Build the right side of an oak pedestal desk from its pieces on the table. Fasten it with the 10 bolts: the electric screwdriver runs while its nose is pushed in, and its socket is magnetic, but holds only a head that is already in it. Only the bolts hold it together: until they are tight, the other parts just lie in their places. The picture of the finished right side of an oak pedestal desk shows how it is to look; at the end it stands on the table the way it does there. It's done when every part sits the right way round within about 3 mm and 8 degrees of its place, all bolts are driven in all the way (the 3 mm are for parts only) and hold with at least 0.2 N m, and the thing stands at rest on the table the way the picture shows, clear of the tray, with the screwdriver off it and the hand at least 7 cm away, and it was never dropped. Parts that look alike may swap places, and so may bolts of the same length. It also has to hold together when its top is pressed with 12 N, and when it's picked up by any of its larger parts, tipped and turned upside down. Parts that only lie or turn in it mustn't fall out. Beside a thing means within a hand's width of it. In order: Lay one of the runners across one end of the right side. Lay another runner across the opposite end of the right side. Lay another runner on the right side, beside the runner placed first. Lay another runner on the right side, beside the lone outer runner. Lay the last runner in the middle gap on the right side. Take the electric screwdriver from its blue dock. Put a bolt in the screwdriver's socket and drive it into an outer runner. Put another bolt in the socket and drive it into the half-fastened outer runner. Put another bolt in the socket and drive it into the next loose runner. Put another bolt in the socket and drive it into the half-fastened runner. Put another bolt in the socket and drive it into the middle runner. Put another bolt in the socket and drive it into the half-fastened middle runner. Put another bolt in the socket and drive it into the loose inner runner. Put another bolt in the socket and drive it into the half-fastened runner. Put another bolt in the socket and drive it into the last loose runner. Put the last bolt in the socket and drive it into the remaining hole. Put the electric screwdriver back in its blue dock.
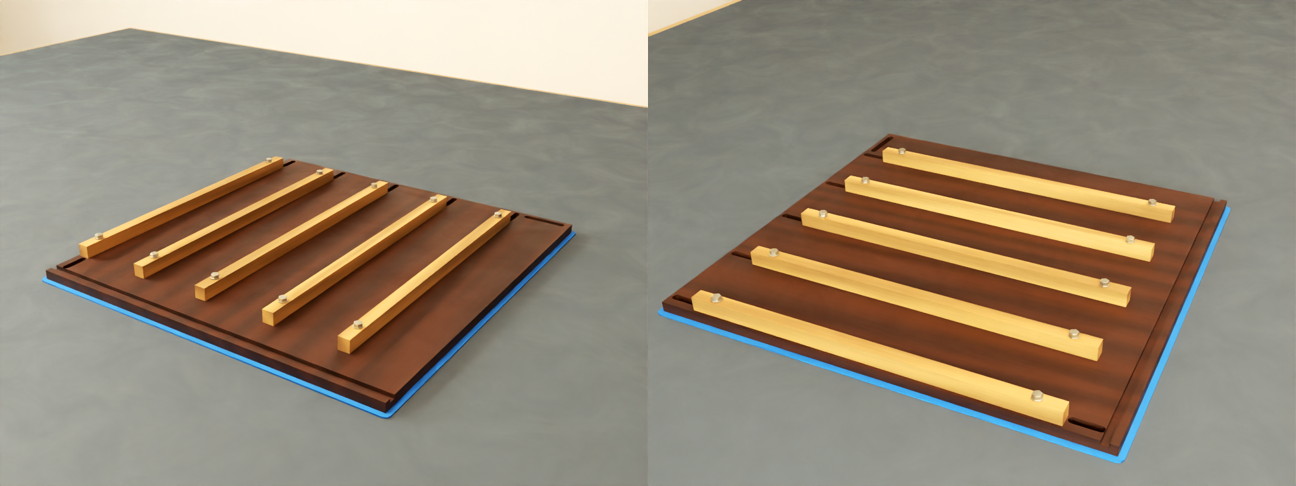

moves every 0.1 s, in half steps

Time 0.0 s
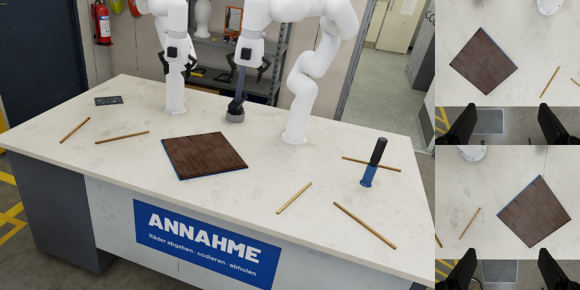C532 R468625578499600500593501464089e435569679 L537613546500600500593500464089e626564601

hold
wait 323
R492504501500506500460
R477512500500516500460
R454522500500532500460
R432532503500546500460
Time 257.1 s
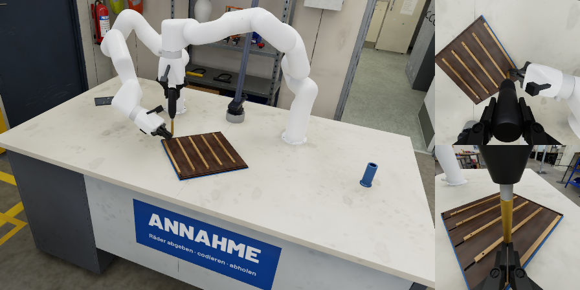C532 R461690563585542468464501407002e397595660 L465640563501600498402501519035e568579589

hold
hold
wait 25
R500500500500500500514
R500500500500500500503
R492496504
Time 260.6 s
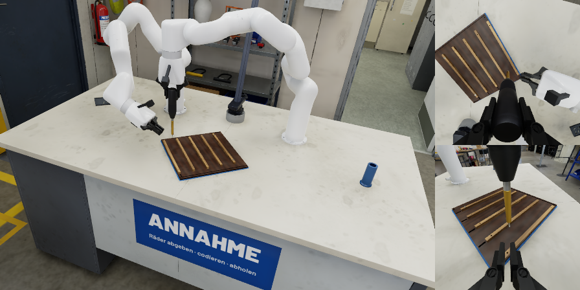C532 R448686570582547469462507408008e406585667 L465641563501600498401502515035e568578589

R419496571539510518500 L541502476500504500500
R420498572544512519500 L561504464500506500500
R420502572545514520500e587448474 L571506461502508501500
R419502571544514522500 L575506460500510500500
R419502574541516522500e579466460 L576506458500510500500
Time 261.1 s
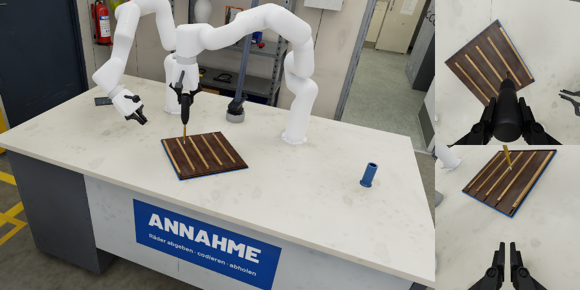C532 R426686589568571482447532422008e430569663 L481642554501600498402501522035e581571590

R421504578540518524500 L578506462500508500500
R423502579540518524500 L579506460501508498500
R426502582537518524500 L572504463501508498500
R429502587536520526500 L572506463501508498500
R436502592535520527500 L575504460500508500500
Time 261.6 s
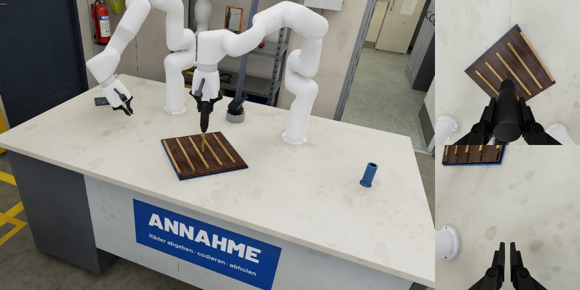C532 R408686609551586497429541443008e447564653 L499645545501600499404501529035e595566592

R443502592530520526500e553500458 L570504463500508500500
R444504598530520526500 L570504463498508499500
R451504599527520527500 L559502467498506499500
R455500599526520528500 L543500478500504500500
R459500600525520527500 L524500489
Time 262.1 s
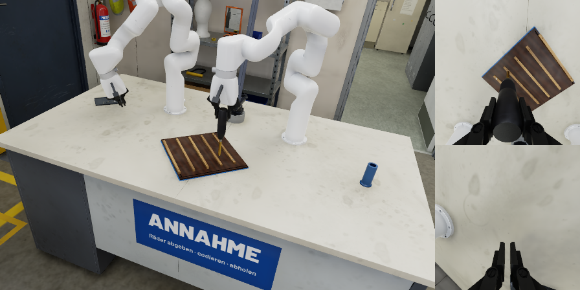C532 R392687637529594515410532472008e459565643 L518646535501600498406502535035e604564594

R458500602523520526500e524508473 L511498496500502500500
R463500603522518527500
R464500601521518529500
R466504598519518528500
R467508594517518526500
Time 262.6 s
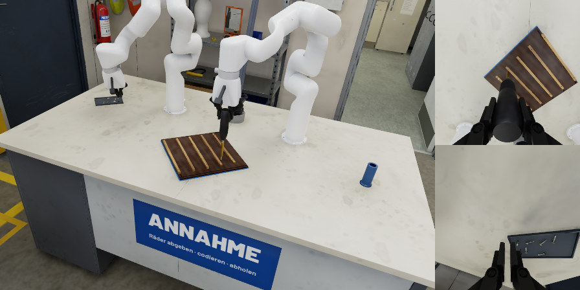C532 R383687661512595528401515492008e461567636 L519646534501600498407502536035e605564595

R474518576513512523500e470500499
R481530554509508517500
R489536530507504511500
R493536512
R497528500500500503500
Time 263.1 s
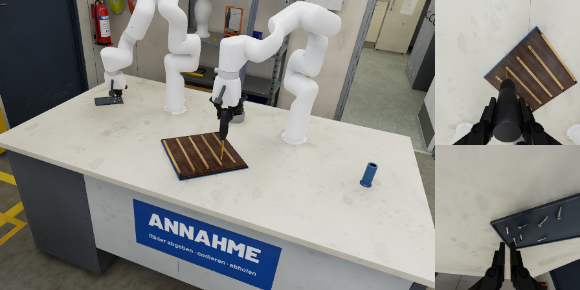C532 R378693677502593537400501502008e450567638 L519646534501600498407501536035e605564595

hold
hold
R500500500
hold
hold
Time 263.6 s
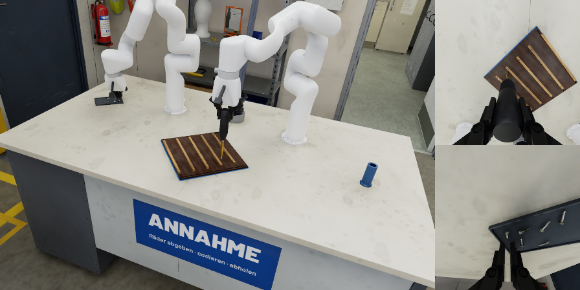C532 R378696677501593537400500502008e449567638 L519646534501600498407502536035e605564595

hold
hold
hold
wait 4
L498500499
L497504500
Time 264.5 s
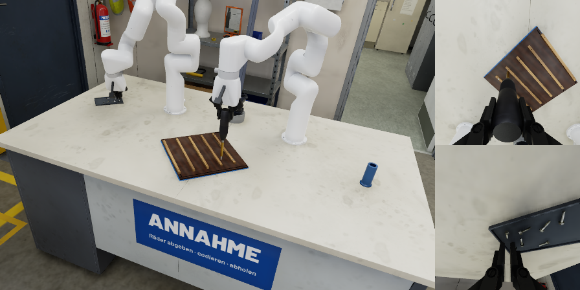C532 R378696677501593537400500502008e449567638 L519646534501600498407501536035e604564595

L496506502
L496504502
L497506500
L500506500
L502508501
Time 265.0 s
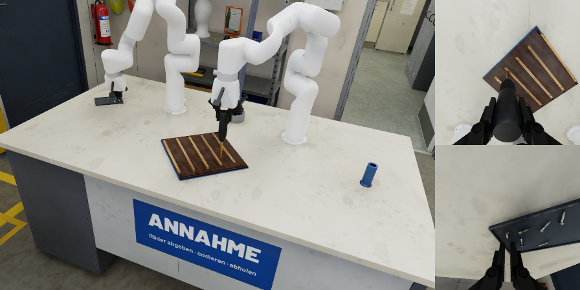C532 R378696677501593537400500502008e449567638 L518649534501600498407502536035e604564594

L500504500
L498502499
L498500499
L500500500
L500500500
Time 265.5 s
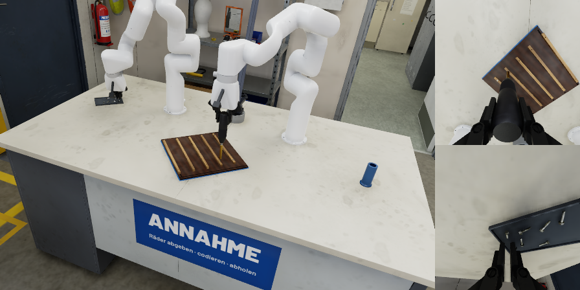C532 R378696677501593537400500502008e449567638 L518650534501600498407502536035e603564594

hold
L501500498
hold
L501502498
L500502500
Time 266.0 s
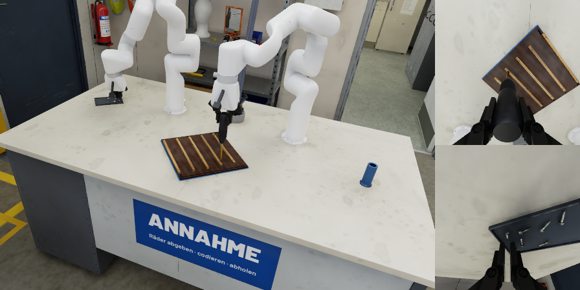C532 R378696677501593537400500502008e449567638 L518650534501600498407501536035e603564594

L500506500
L500504500
L500504500
L500502500
L500502500
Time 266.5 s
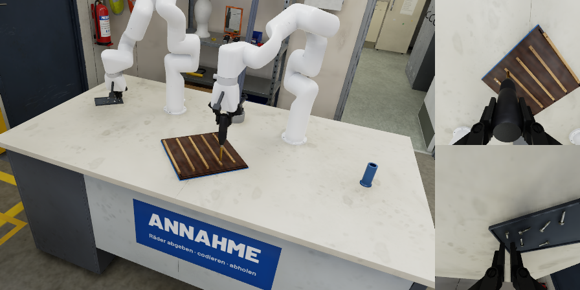C532 R378696677501593537400500502008e449567638 L518652534501600498407501536035e603564594

L500502500
L498502499
hold
L500502500
L502504501
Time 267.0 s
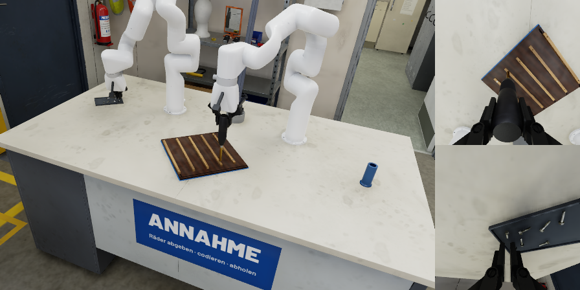C532 R378696677501593537400500502008e449567638 L518652534501600499407502536035e602564594

hold
L500498500
hold
hold
hold
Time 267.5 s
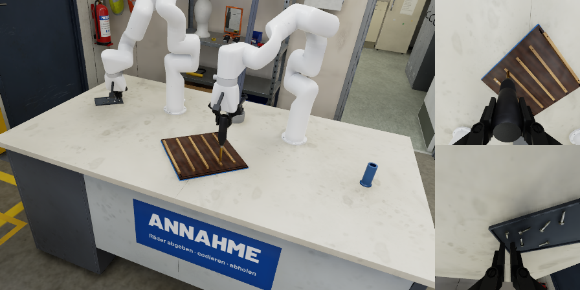C532 R378696677501593537400500502008e449567638 L518653534501600498407501536035e603564594

hold
hold
hold
hold
hold
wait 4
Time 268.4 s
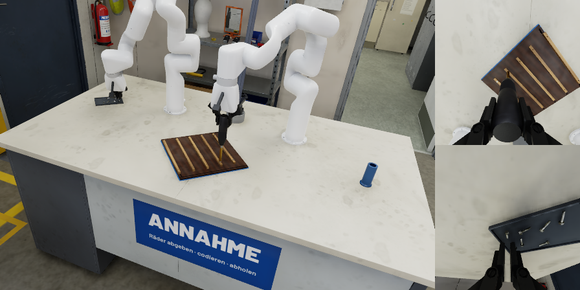C532 R378696677501593537400500502008e449567638 L518653534501600498407501536035e602564594

hold
hold
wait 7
R500506500500496500500
R500512497500490500500 L502496501
R502516497 L500496503
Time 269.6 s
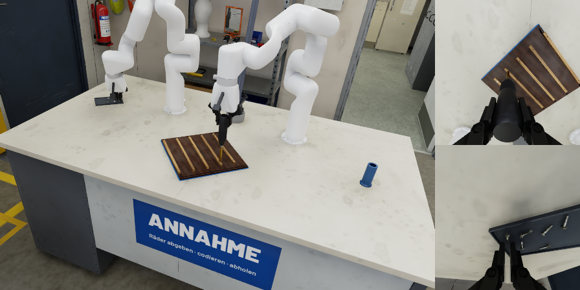C532 R378697677500593537400501498008e448567639 L518652534501600498407501536035e603564594

R500514497500496500500
R500510500 L498500503
R498504499499498502492 L497500500
L497498498
R500500500500500500500 L500498497
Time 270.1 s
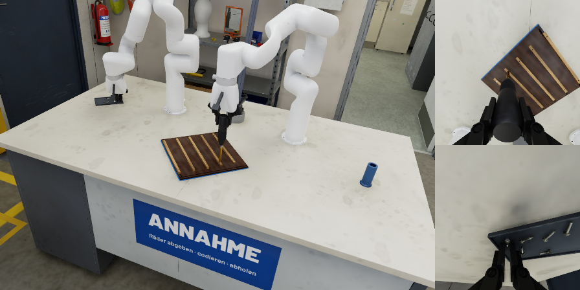C532 R378699676499593536400500497008e446567639 L518653534501600498407502536035e602564594

L502498497
L504500498
hold
L500500500
hold
hold
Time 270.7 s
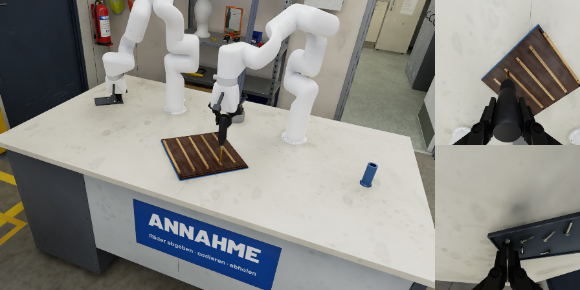C532 R378699676499593537400500497002e446567639 L518652534501600499407501536035e602564594

hold
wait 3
L502500501
L503500502
L500500503
hold
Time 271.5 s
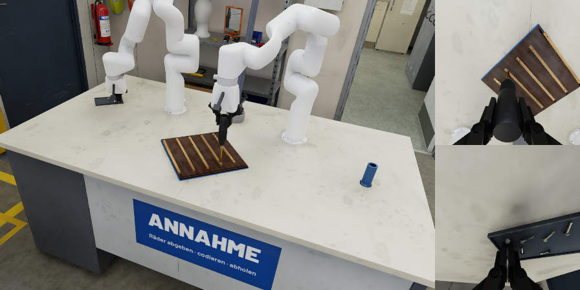C532 R378699676499593537400500497002e446567639 L518653534501600498407501536035e603564594

L497498500
L498498499
L498498496
L501498496
L502498497
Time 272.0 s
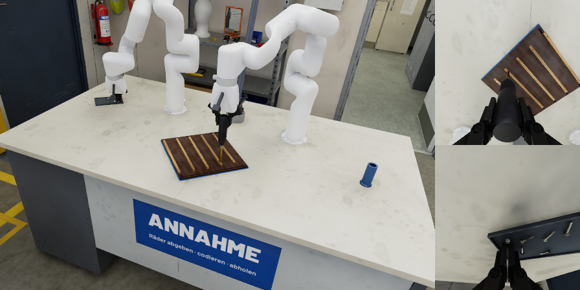C532 R378699676499593537400500497002e446567639 L518653534501600499407501536035e602564593

hold
L502500501
hold
hold
hold
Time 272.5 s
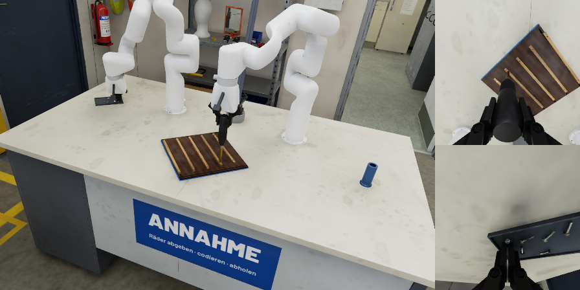C532 R378699676499593537400500497002e446567639 L518653534501600499407501536035e603564594

L500500500
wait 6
R499488502 L500502500
R499472502 L502504501
R503460492500500497500 L502508501
R510454477498498493500 L502512504
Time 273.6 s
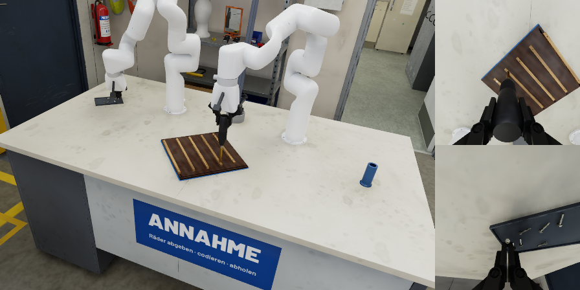C532 R378695676499593536400500497002e452566639 L518653534501600498407501536035e603564594

R517460452492494484500 L502512504
R525474423487490477500
R534484405485488473500 L502510501
R539490398482488471500
R541496400481486470500
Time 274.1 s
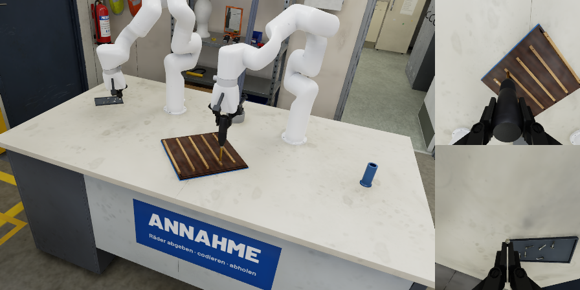C532 R385687656514595526403518486002e462566639 L518654534501600498407501536035e603564594

R538500400479484471500
R539500396479480471500
R542498398477480472500
R546496399474480472500
R551498400473480473500
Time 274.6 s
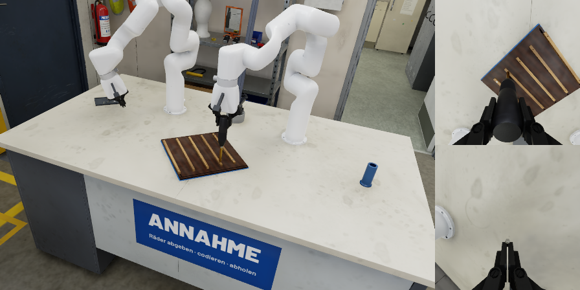C532 R396687630534593512414536465002e456564646 L518654534501600498407501536035e603564594

R554500405473480473500
R557500410470480474500
R562500411467480474500
R565498411465480473500e437508542
R568498416464480474500
